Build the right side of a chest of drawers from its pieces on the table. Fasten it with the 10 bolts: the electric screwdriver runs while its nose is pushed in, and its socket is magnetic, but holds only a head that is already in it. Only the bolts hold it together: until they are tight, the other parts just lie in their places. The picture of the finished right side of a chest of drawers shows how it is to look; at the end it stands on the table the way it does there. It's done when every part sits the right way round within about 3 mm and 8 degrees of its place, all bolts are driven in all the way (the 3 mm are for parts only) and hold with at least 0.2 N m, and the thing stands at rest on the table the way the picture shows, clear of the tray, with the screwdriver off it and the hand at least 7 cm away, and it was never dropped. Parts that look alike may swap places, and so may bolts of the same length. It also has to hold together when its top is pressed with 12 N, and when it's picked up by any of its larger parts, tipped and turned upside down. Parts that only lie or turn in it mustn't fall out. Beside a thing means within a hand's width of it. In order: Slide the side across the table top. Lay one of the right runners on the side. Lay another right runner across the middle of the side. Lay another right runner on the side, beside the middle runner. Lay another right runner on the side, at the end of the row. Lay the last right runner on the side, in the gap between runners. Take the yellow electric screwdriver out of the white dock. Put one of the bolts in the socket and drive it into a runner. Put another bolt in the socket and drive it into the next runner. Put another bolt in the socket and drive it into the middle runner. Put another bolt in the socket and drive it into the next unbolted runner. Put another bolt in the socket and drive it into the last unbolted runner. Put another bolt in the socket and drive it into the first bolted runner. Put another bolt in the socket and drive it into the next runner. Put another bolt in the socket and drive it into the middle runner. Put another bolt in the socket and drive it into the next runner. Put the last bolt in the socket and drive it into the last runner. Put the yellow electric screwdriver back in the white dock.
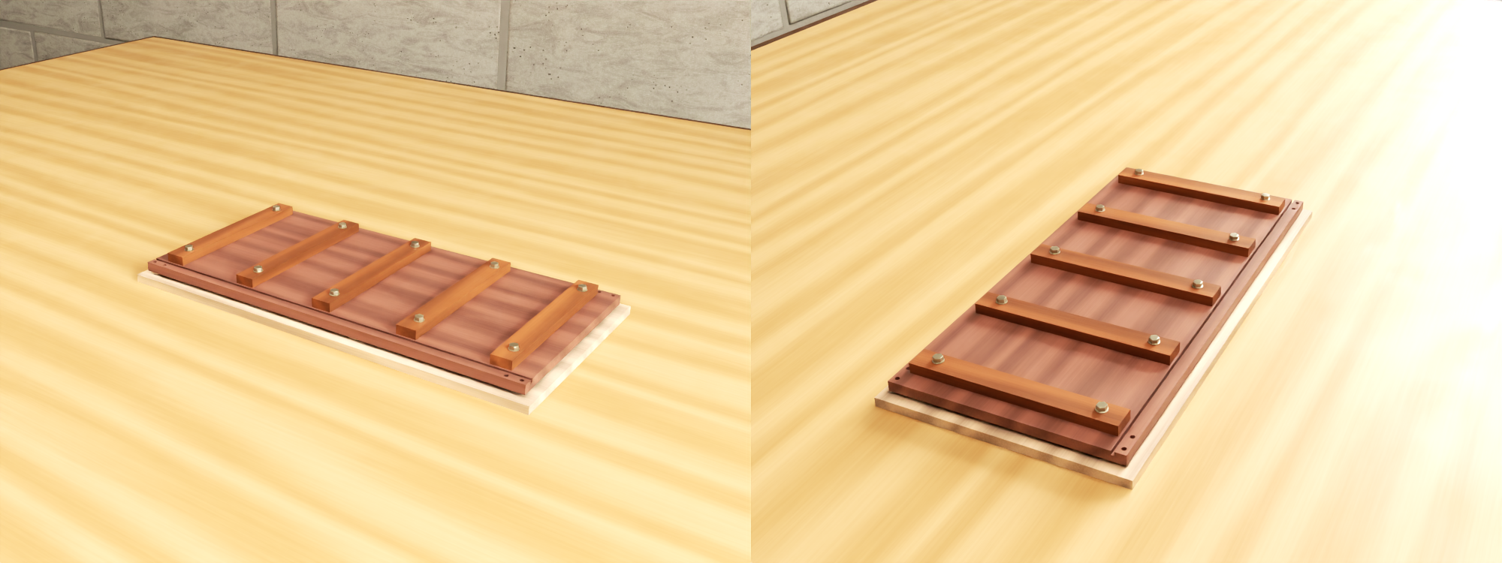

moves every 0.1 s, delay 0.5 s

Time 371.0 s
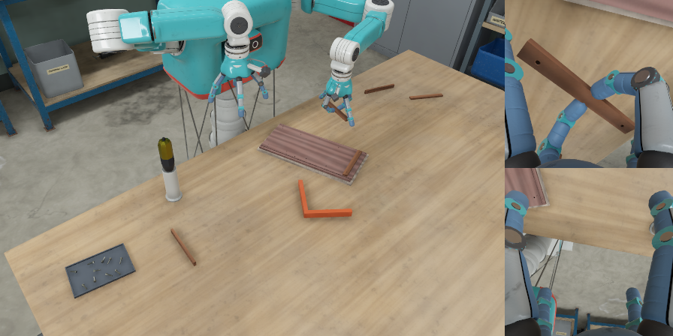C543 R492659487500600500401500488126t500427623i572500623m500572623r428500623e421609479 L569704534500600500408500460011t500512611i588500616m500488611r413500616e606650597

L482506472500525500500
L482508474500524500500
L484510477499521500500
L488511483499516500500
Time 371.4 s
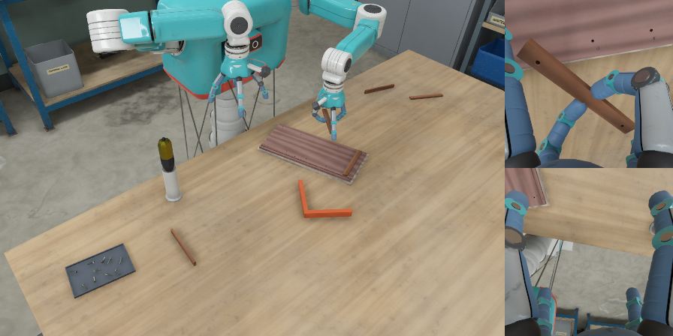C543 R492659487500600500401500488126t500427623i572500623m500572623r428500623e421609479 L562706521500600500400500498011t500512611i588500616m500488611r413500616e597651584

L493510490499510500500
L496507496
L499504499
hold
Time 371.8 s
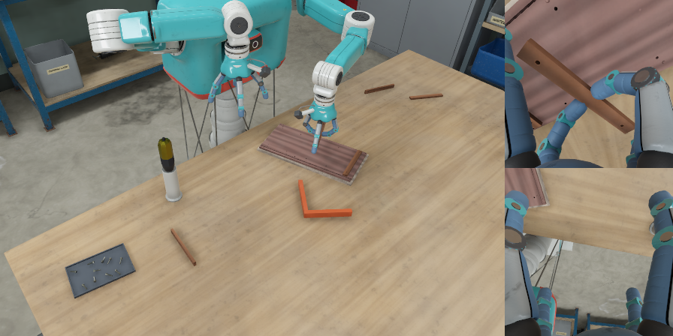C543 R492659487500600500401500488126t500427623i572500623m500572623r428500623e421609479 L554710509500600500406500535011t500512611i588500616m500488611r413500616e585652574

hold
hold
hold
hold
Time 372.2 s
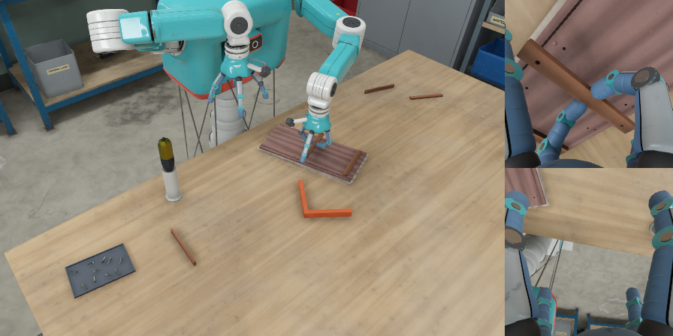C543 R492659487500600500401500488126t500427623i572500623m500572623r428500623e421609479 L550715504500600500413500550011t500512611i588500616m500488611r413500616e579655570

hold
L499498501500501500500
hold
L500498501
Lm500505497
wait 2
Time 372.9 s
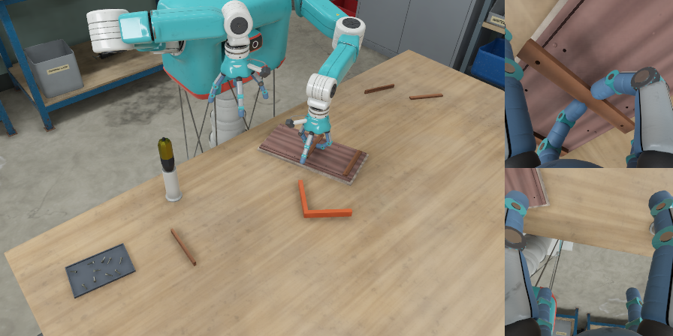C543 R492659487500600500401500488126t500427623i572500623m500572623r428500623e421609479 L550716504500600499413500550011t500512611i588500616m500488611r413500616e579655570

hold
hold
hold
hold
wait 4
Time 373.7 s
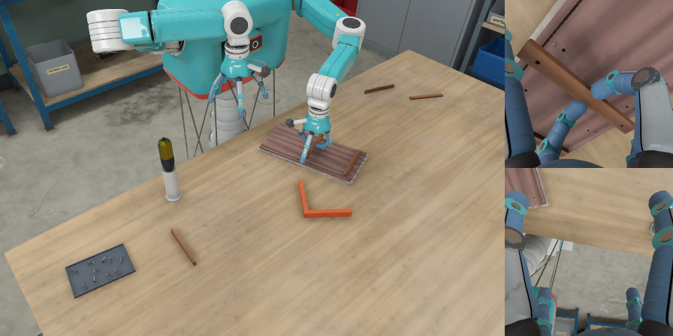C543 R492659487500600500401500488126t500427623i572500623m500572623r428500623e421609479 L550716504500600500414500550011t500512611i588500616m500488611r413500616e579655570

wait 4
Lt500498499
hold
L499500503
L499503506
L499507508t500497498
L500509508
L500507506
L500504503500501500500
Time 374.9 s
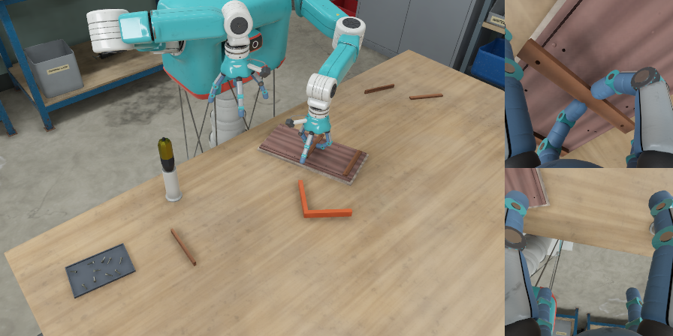C543 R492659487500600500401500488126t500427623i572500623m500572623r428500623e421609479 L550716504500600499414500550011t500512611i588500616m500488611r413500616e579655570

L499502502
L499500501
hold
hold
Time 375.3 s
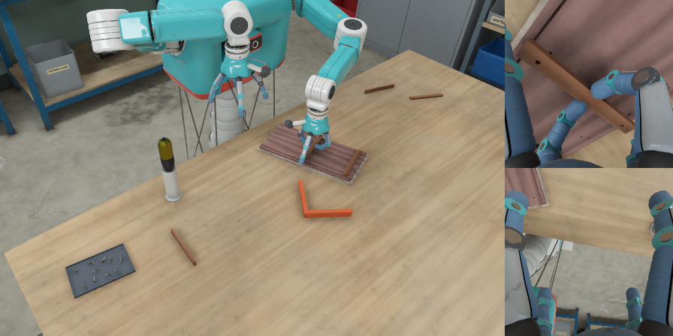C543 R492659487500600500401500488126t500427623i572500623m500572623r428500623e421609479 L550719506500600500414500550011t500512611i588500616m500488611r413500616e581657572

hold
hold
hold
hold
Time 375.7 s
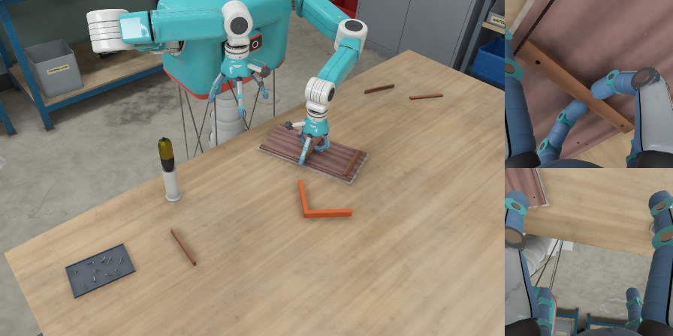C543 R492659487500600500401500488126t500427623i572500623m500572623r428500623e421609479 L550721507500600500414500551011t500512611i588500616m500488611r413500616e582658572

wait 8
L500499500
L500500500
L499501500m500504498
L499501501
L500500501
hold
hold
hold
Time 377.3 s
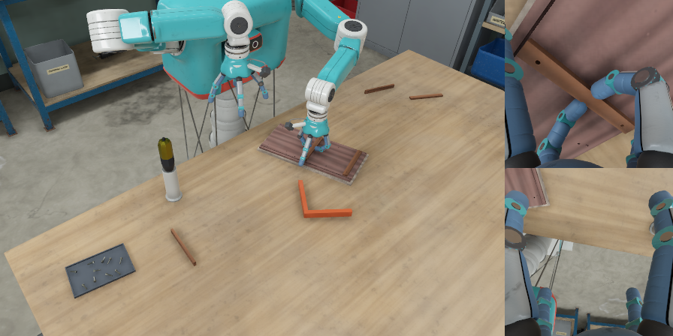C543 R492659487500600500401500488126t500427623i572500623m500572623r428500623e421609479 L550721507500600500414500551011t500512611i588500616m500488611r413500616e582658572

hold
hold
hold
hold
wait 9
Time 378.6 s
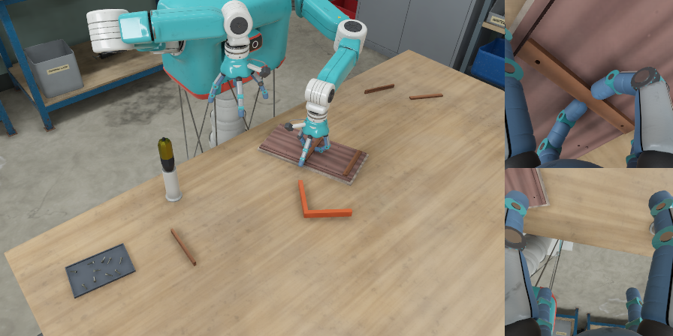C543 R492659487500600500401500488126t500427623i572500623m500572623r428500623e421609479 L550722507500600500414500551011t500513610i588500616m500488610r413500616e581658572

Lt500498499m500503498
Lt500499499m500501499
Lt500501500m500499500
Lt500502500m500498500
Lt500503500m500497500
Lt500505500m500495500
Lt500506501i504500497m500493501r496500497
Lt500506501i505500496m500493501
Lt500505501i507500495r496500497
Lt500504501i504500497m500496501r496500497
Li504500497r496500497
Li503500497m500498501r496500497
Lt500499500m500500501r496500497
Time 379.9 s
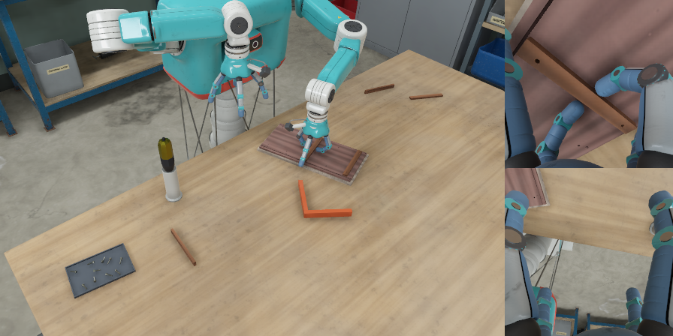C543 R492659487500600500401500488126t500427623i572500623m500572623r428500623e421609479 L550722507500600500414500551022t500518610i589500614m500483610r411500615e582658572

Lt500496499i499500500m500504498r499500499
Li498500502m500505498r503500502
Li497500502r504500504
Lt500498499i498500502r504500503
Lt500502501i504500496m500497502r494500494
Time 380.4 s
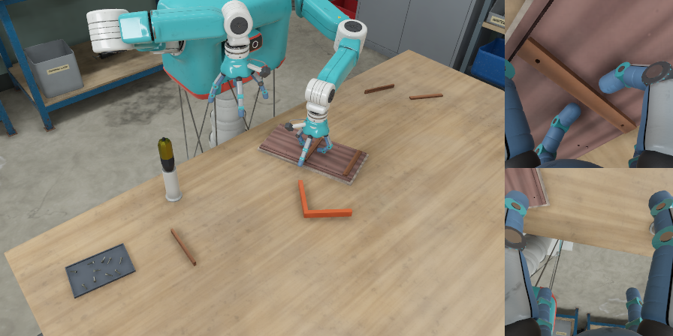C543 R492659487500600500401500488126t500427623i572500623m500572623r428500623e421609479 L550722507500600500414500551029t500521611i595500610m500479611r407500612e582658572

Li507500494r494500495
Li506500495r494500495
Lt500501501
Lt500501501m500498501
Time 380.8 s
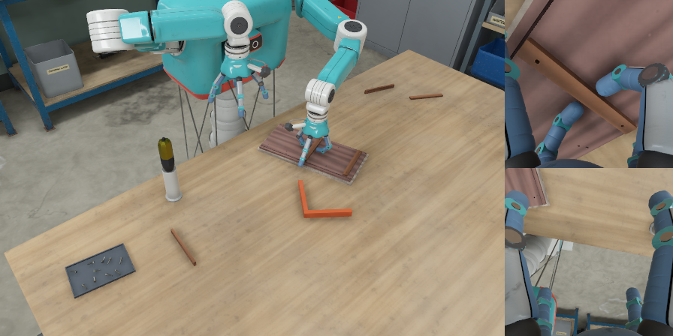C543 R492659487500600500401500488126t500427623i572500623m500572623r428500623e421609479 L550722507500600500414500551022t500518610i591500613m500483609r409500614e582658572

Lt500501502
Lm500498502
hold
hold
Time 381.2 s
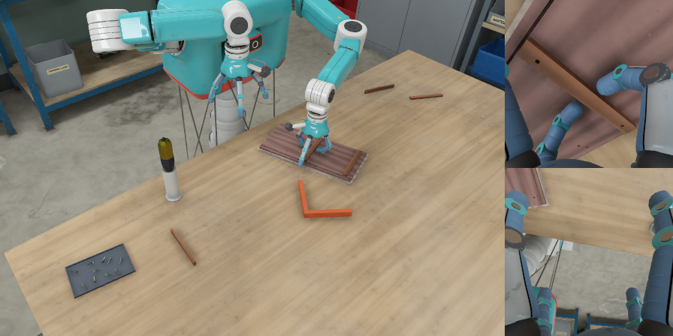C543 R492659487500600500401500488126t500427623i572500623m500572623r428500623e421609479 L550722507500600500414500551024t500519610i595500609m500482610r405500609e581658572

hold
Lm500498501
Lt500502501
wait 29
Lt500501500
hold
hold
Lm500499501
hold
Lt500500501
hold
Re499490505
Re499483510
Re499481511
Re500483511
Re500482511
Re501483512
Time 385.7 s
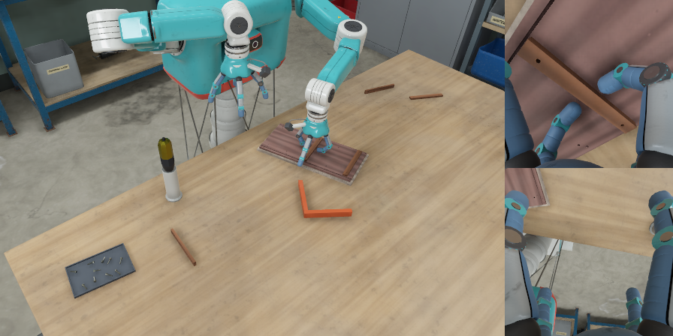C543 R492659487500600500401500488126t500427623i572500623m500572623r428500623e421609479 L550722507500600500414500551027t500520611i596500608m500480611r404500609e582658572

Re502483512
Re502487510
hold
hold
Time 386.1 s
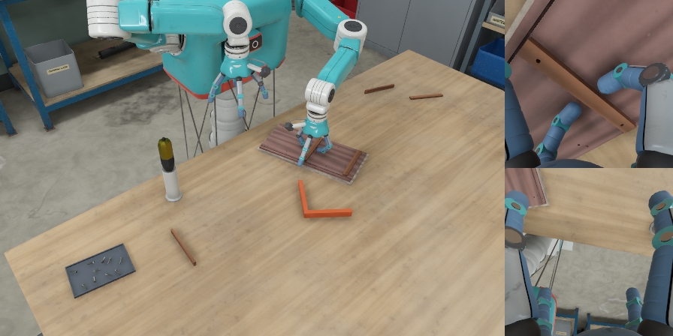C543 R492659487500600500401500488126t500427623i572500623m500572623r428500623e421601483 L550722507500600500414500551027t500520611i596500608m500480611r404500609e581658572

hold
hold
hold
hold
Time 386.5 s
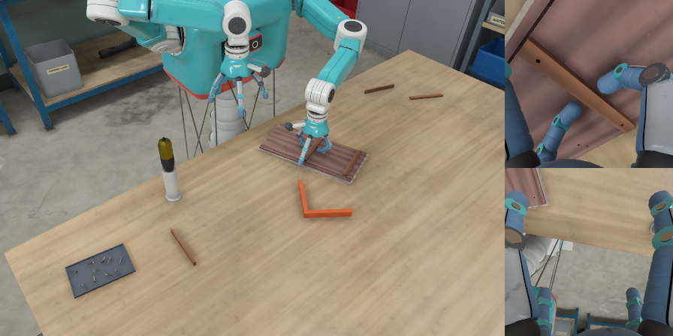C543 R492659487500600500401500488126t500427623i572500623m500572623r428500623e421594488 L550722507500600500414500551027t500520611i596500608m500480611r404500609e582658572

Ri502500499r497500499
Ri509500495r491500495 Lm500500501
Ri517500490r483500491 Lt500500499
Ri516500491r487500493 Lt500500499m500500501
Ri512500492r487500491 Lt500499500m500500501
Ri508500494 Lt500500501m500499500
Ri507500495r493500494
Ri504500497r495500496
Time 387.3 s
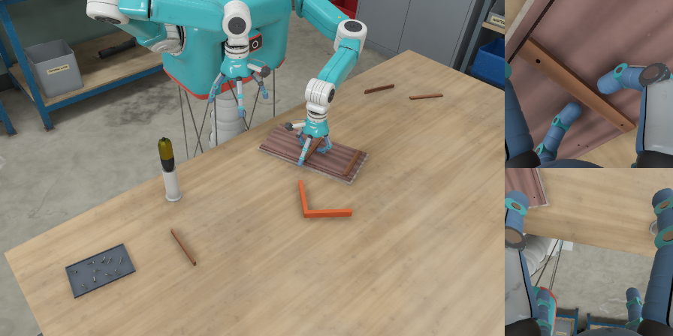C543 R492659487500600500401500488126t500427623i577500621m500572623r423500621e421594488 L550722507500600500414500551027t500520611i596500608m500480611r404500609e582658572

Ri503500498
hold
Lm500500501
Rt500501500m500499500
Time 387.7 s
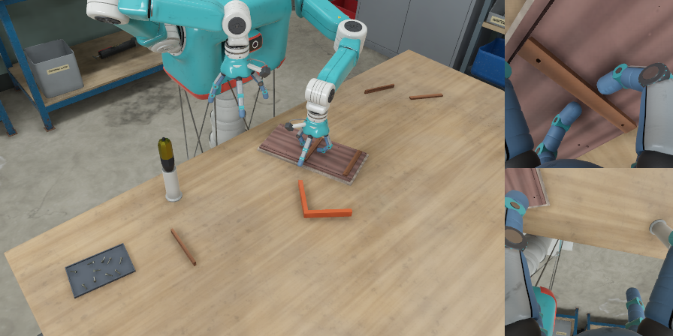C543 R492659487500600500401500488126t500427623i591500612m500572623r409500613e421594488 L550722507500600499414500551026t500519611i596500608m500480611r404500609e582658572

R499500499t500505500m500495500 L499498501
R497503495500499500500t500506500m500494500 L499496501t500501501
R494507488500498500500t500512500m500489500 L499488501t500501500
R491511480500496500500t500511500m500489500 L498478501
R489516474500495500500t500509500m500489500 L499469502
R488521469500494500500t500506500m500490500 L501462504
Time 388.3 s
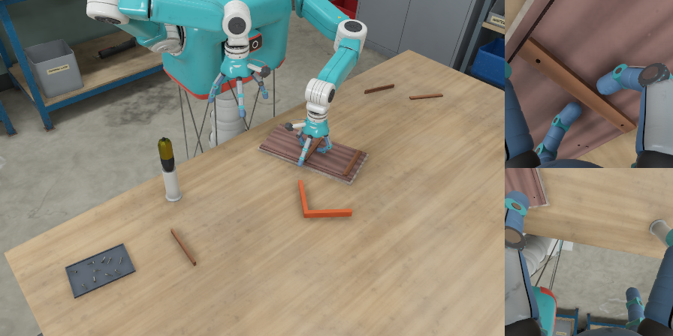C543 R492659487500600500401500488126t500428623i597500608m500572623r404500609e421594488 L550722507500600500414500551026t500519611i596500608m500480611r404500609e582658572

R488522467500494500500t500504500m500489500e494513493 L507461509500499499500m500500499
R487522467499494500500t500505500m500489500 L513465516501498500500
R487521468499494499500t500506500m500489498 L519473526501497500500
R487522468500494500500t500508500m500489494 L524480535500497500500
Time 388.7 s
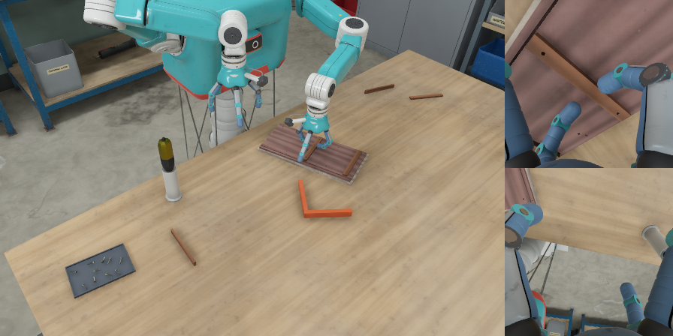C543 R489663480500600500401500484105t500441624i596500608m500559624r404500609e419597487 L550716507500600500414500551027t500520611i596500608m500480612r404500609e582656572

R487522467500493500500t500508499m500488490 L527486539500496500500
R487522467499493500500t500508498m500488490 L528487539500496500500
R486522466499494500500t500507496m500489493 L528487539501496500500
R487523466500494500500t500509493m500489496e504511493 L528486539501496500500
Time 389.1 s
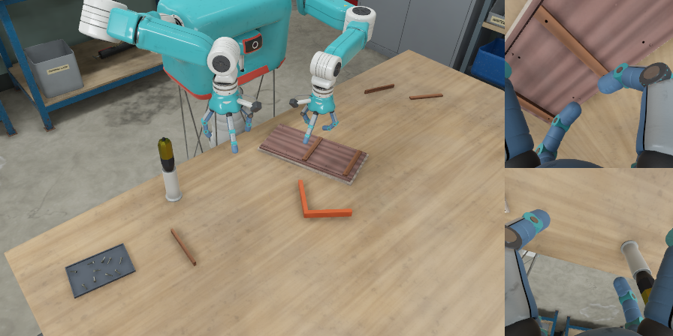C543 R484674466500600500403500475086t500448624i596500608m500547624r404500609e417603483 L554701512500600500413500549027t500520611i596500608m500480611r404500609e587648575

R487524467500494500500t500512490m500491499 L529488540501496500500
R488523467499494499500t500512492 L529488540500496500500
R487522468499494499500t500509495 L528487540500496500500
R487522468499494500500t500506498 L528486541501496500500
